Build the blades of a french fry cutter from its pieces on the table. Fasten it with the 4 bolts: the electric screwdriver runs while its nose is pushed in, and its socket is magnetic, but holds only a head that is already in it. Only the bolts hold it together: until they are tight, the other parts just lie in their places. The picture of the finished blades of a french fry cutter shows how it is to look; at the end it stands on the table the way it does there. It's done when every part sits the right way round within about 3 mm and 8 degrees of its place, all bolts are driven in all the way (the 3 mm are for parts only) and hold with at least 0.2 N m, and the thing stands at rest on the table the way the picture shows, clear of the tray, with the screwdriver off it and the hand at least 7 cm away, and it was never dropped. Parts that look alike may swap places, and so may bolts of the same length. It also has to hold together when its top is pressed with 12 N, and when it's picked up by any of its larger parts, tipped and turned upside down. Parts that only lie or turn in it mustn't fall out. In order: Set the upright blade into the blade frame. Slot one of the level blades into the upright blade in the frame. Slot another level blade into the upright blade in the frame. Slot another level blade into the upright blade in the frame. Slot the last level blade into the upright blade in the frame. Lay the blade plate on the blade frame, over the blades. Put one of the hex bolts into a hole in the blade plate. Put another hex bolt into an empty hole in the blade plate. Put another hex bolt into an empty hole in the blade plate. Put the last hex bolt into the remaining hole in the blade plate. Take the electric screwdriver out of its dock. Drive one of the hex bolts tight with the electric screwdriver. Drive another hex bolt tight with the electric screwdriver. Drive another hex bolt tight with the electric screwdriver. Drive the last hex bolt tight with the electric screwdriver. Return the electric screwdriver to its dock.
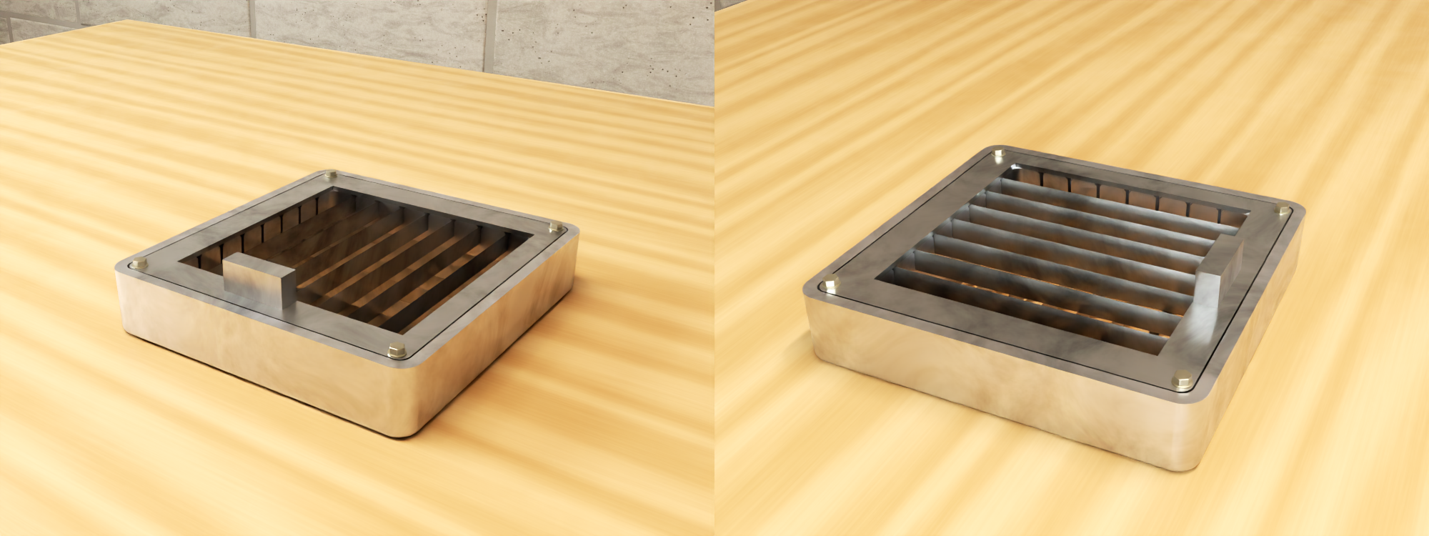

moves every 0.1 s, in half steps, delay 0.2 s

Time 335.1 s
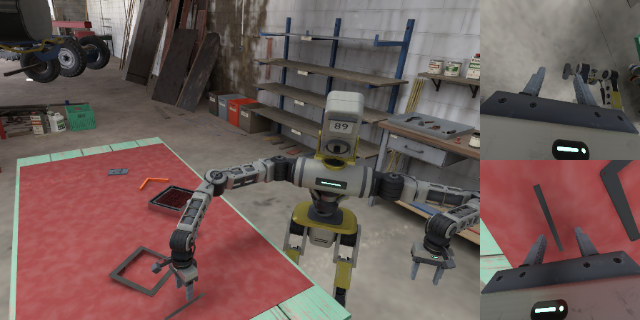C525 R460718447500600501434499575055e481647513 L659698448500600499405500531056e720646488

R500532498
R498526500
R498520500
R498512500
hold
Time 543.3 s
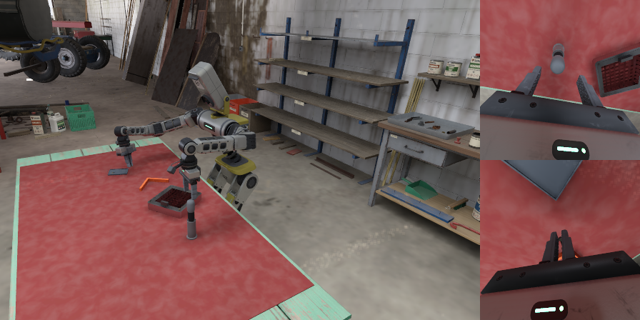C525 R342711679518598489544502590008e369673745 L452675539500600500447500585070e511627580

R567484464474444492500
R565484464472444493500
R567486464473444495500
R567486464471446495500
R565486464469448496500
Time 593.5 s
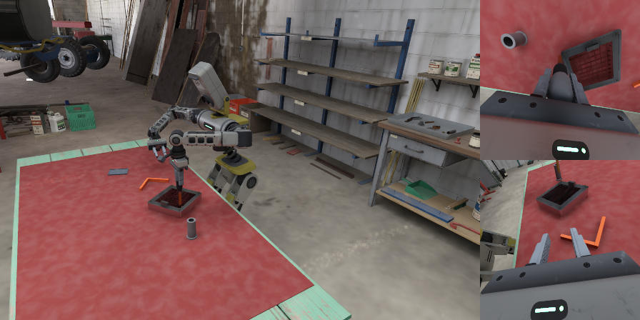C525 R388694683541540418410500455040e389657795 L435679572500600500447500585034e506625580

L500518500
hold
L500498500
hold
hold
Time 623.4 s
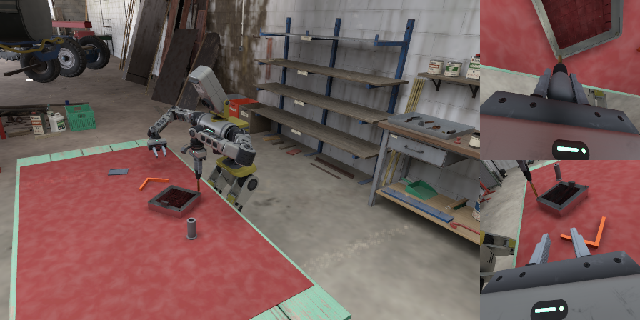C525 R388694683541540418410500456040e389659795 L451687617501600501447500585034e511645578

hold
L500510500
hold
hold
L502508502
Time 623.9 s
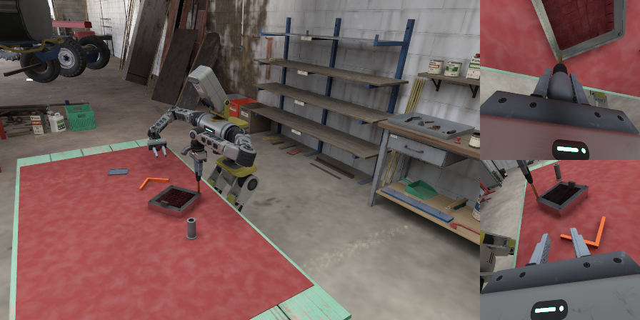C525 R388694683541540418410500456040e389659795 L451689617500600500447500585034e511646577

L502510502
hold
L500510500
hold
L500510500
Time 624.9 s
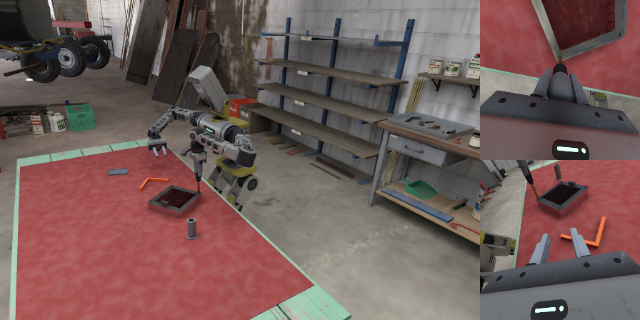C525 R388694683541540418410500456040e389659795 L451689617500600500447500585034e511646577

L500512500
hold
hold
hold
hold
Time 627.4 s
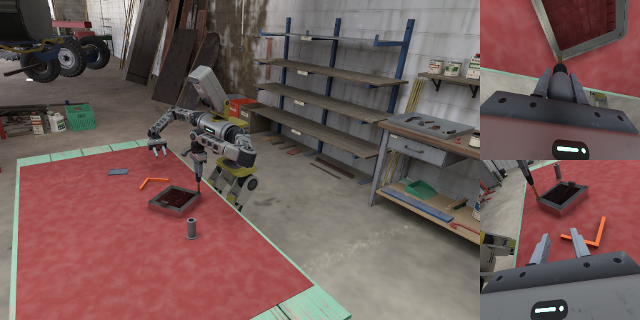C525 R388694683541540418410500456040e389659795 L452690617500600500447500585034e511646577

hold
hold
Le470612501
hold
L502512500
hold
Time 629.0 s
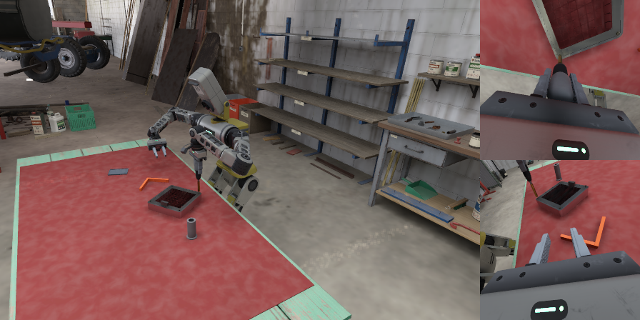C525 R388694683541540418410500456040e389660795 L451684617500600501447500585034e507655577

L439488477e466466504
L423492467e459462507
L412494463e449466509
L408498462e443468512
L408500462
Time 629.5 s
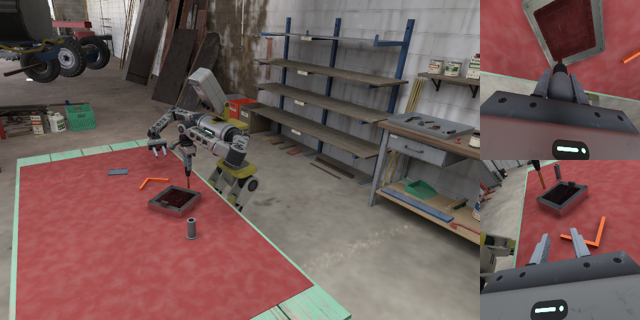C525 R388694683541540418410500456040e389660795 L437679610501600501447500585034e499645578

L412498463
L412502463
L408502462
L410500463
L417500466
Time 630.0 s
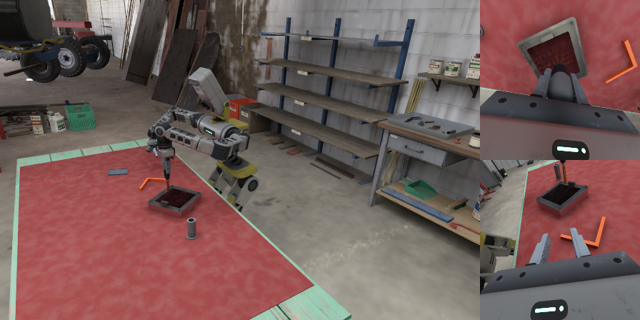C525 R388694683541540418410500456040e389660795 L412679600501600501447500585034e482640582

L434504473
L454510482
L476520490498500500500
L491526496
L498520500
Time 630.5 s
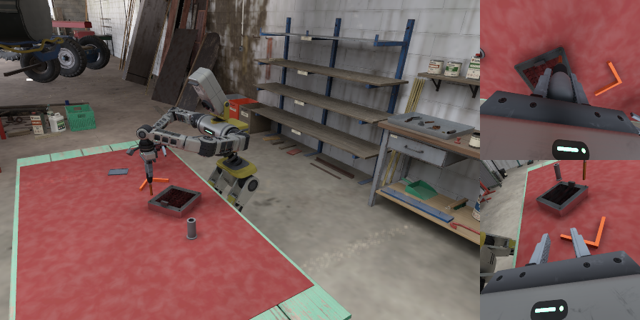C525 R388694683541540418410500456040e389660795 L394681593501600501447500585034e465640591

hold
hold
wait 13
L500500498
L495506493
L495508493
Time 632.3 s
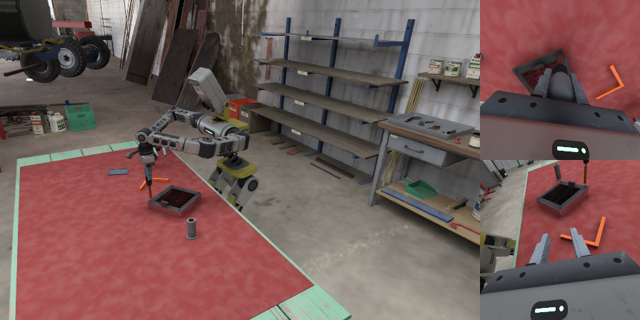C525 R388694683541540418410500456040e389660795 L394684593501600500447500585034e464642591

hold
L500498498
hold
hold
hold
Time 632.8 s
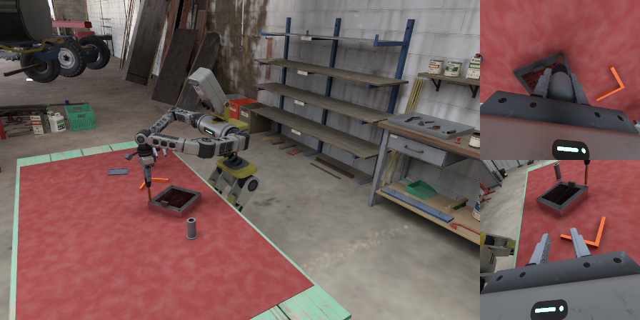C525 R388694683541540418410500456040e389660795 L393686591501600500447500585034e463643591

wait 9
L500504502
L500512502
L500516502
L500512500
L500512500
L500516500
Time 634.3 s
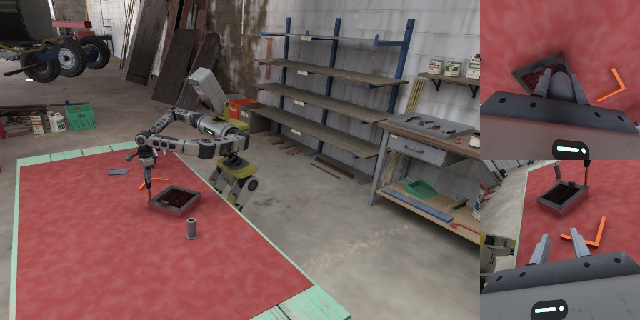C525 R388694683541540418410500456040e389660795 L393688592501600500447500585034e464644591

L498516500
L498514500
L498514500
L500516500
hold
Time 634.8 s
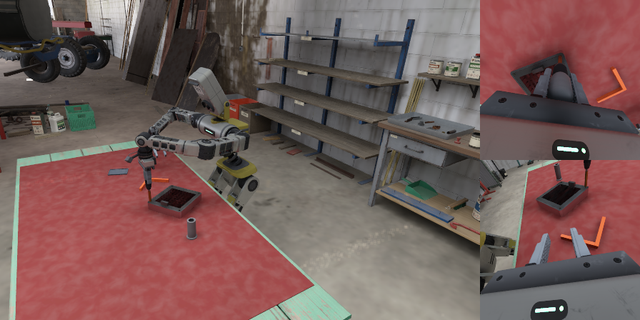C525 R388694683541540418410500456040e389660795 L393689592501600500447501585034e463644591

L498516500
L498516500
L498518500
hold
hold
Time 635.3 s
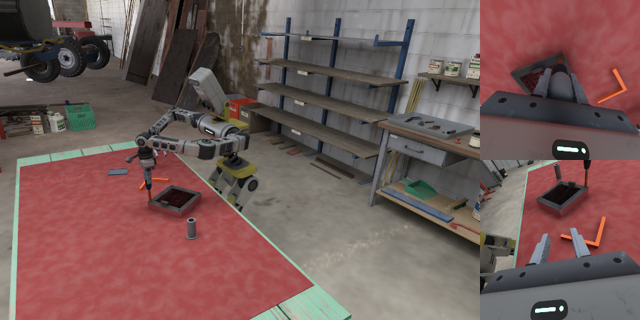C525 R388694683541540418410500456040e389660795 L393689592501600500447501585034e464644591

hold
L498518500
hold
L498518500
hold
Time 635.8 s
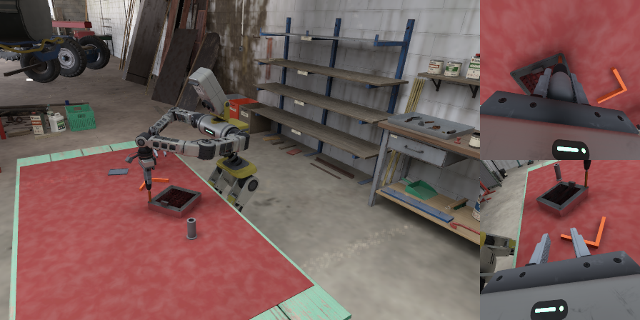C525 R388694683541540418410500456040e389660795 L393689592501600500447501585034e464645591

L498518500
hold
L500518500
L498520500
hold
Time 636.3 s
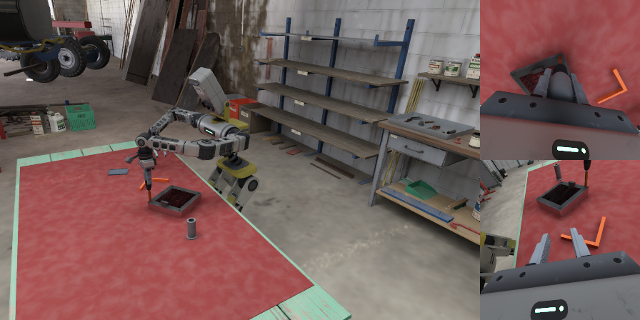C525 R388694683541540418410500456040e389660795 L393690592501600500447501585034e464645591

L498518500
hold
hold
L498518500
hold
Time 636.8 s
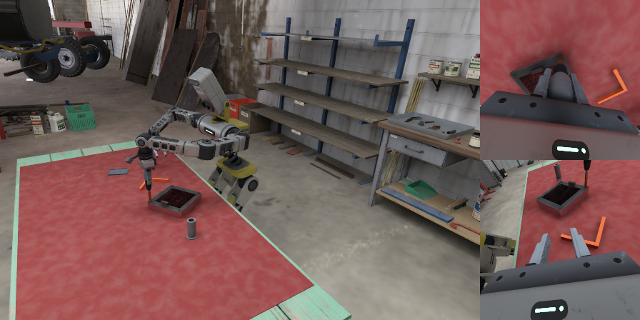C525 R388694683541540418410500456040e389660795 L393690592501600500447501585034e464645591

hold
hold
hold
hold
hold
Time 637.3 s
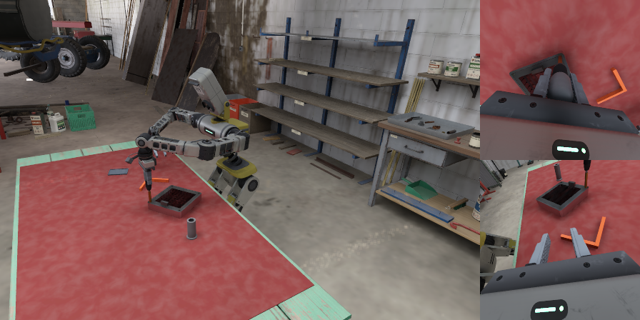C525 R388694683541540418410500456040e389660795 L393690592501600500446501584034e464645591

L498518500
hold
hold
L498520500
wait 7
Le501526496
hold
hold
hold
hold
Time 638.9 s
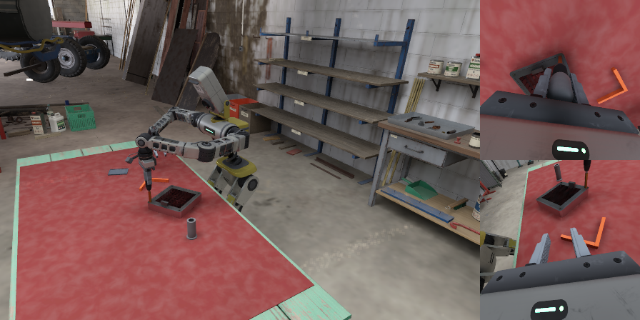C525 R388694683541540418410500455040e389659795 L393690592501600500447501585034e463647590

hold
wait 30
L498518500
L498506500
L498490500
L498470500
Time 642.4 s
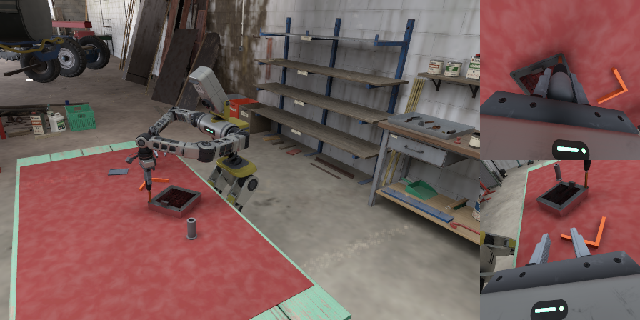C525 R388694683541540418410500456040e389659795 L393690592501600500447501585034e463647590

L500452500
L509444494
L521454482
L540470462
L560482449e559484467
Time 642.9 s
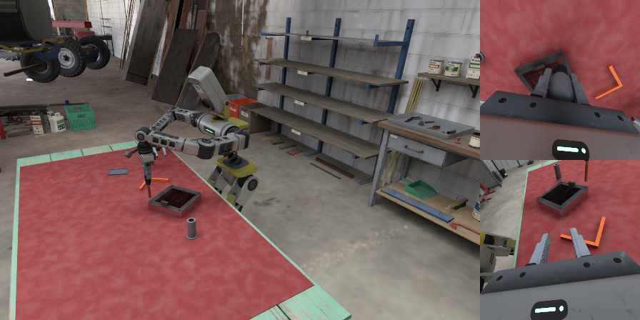C525 R388694683541540418410500456040e389659795 L393681591501600500447500585034e463643591

L570490439500500502500
L574492436
L572496436
L572492436
L572490436
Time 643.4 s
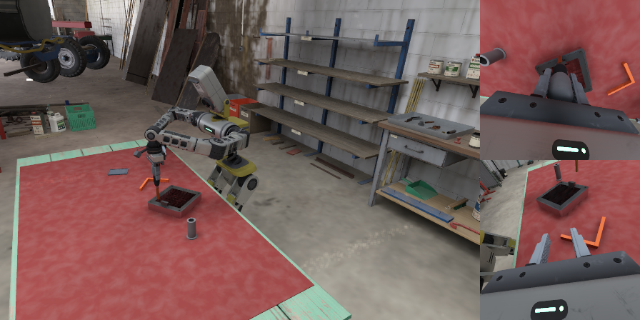C525 R388694683541540418410500456040e389659795 L409677577500600500447500585034e479640583

L572492436
L572494436
L574494436
L576494435
L573494434
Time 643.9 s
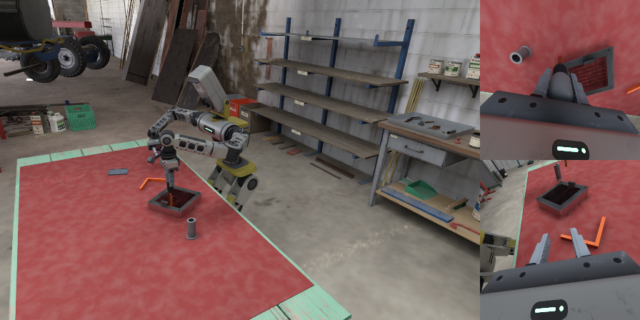C525 R388694683541540418410500456040e389659795 L429675560500600500447500585034e495641578

L570494437500500500500
L565494442
L551494454
L535496469
L518498485
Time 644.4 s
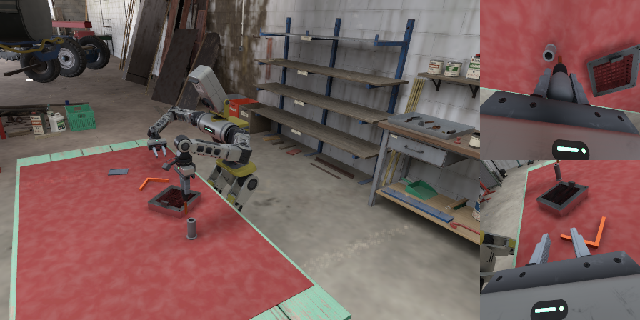C525 R388694683541540418410500456040e389659795 L448674542500600501447499585034e506642578

hold
L500498500
hold
hold
hold
hold
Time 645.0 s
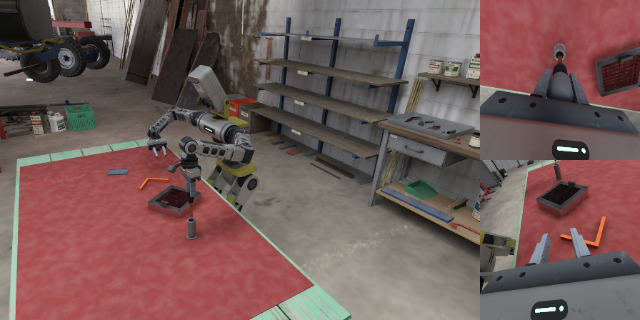C525 R388694683541540418410500456040e389659795 L453673538500600501447499585034e508642578

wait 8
L500502500
L500514500
L500530498498500500500
L500544498
L500552498
L498550500
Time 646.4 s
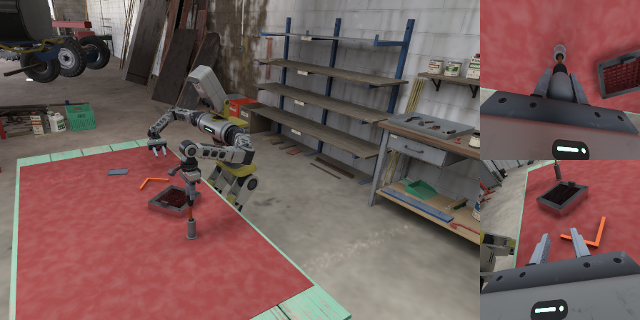C525 R388694683541540418410500456040e389659795 L453678538500600500447500585034e509643578

L498544502
L500536502
L502530502
L502530502
L500530500
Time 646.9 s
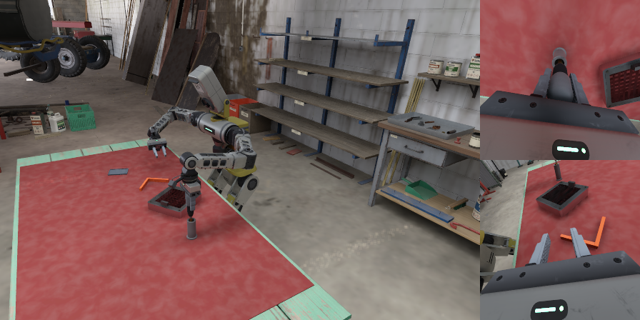C525 R388694683541540418410500456040e389659795 L453691538500600500447500585034e512648577

L500528498
L500524498
L500514500
hold
hold
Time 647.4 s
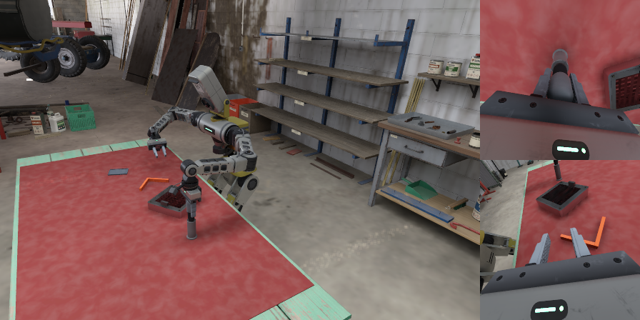C525 R388694683541540418410500456040e389659795 L453698538500600500447500585034e513651577

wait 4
L498506500500500502522
hold
hold
L500500500500500500500
hold
hold
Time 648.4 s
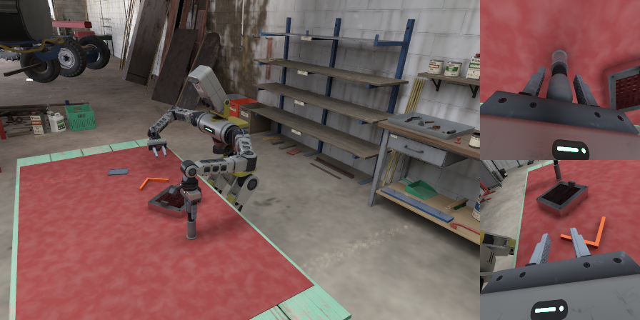C525 R388694683541540418410500456040e389659795 L453699538499600500447500585056e513651577

hold
L500490500
L500478500
L500462500
L502450502
L502444502
L500442500
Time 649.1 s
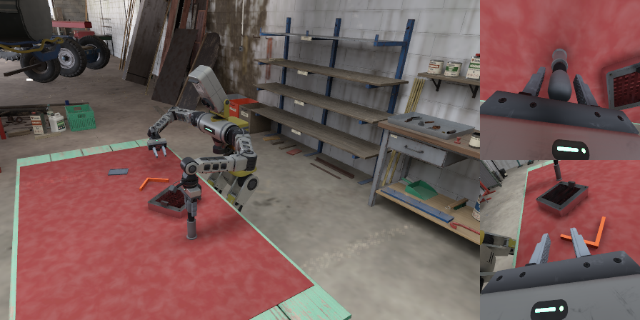C525 R388694683541540418410500456040e389659795 L453694538499600500447500585056e512650577

L500438500
L500436500
L498448502
L498464502
L500480500
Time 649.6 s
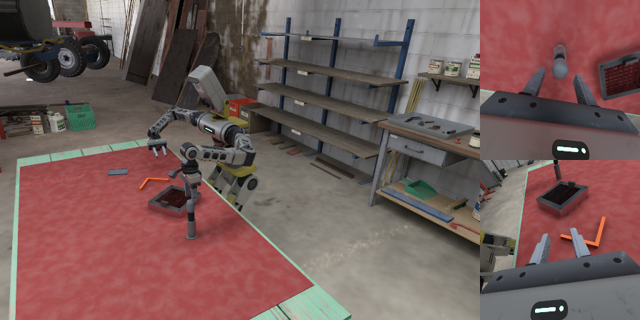C525 R388694683541540418410500456040e389659795 L453678538499600500447500585056e510644577

hold
hold
L500500500
hold
hold
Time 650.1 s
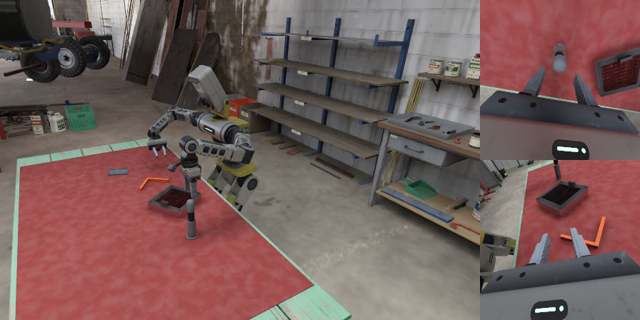C525 R388694683541540418410500456040e389659795 L453672538499600500447500585056e508642578

hold
hold
hold
hold
hold
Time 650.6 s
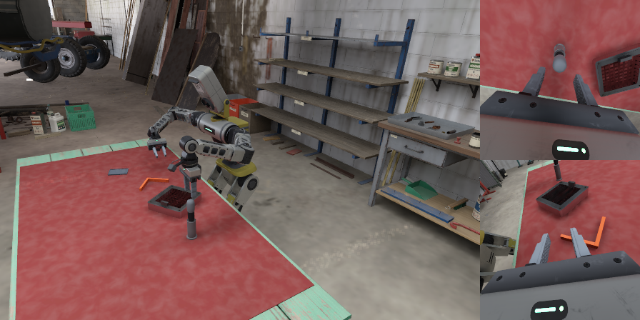C525 R388694683541540418410500456040e389659795 L453672538499600500447500585056e508642578

done
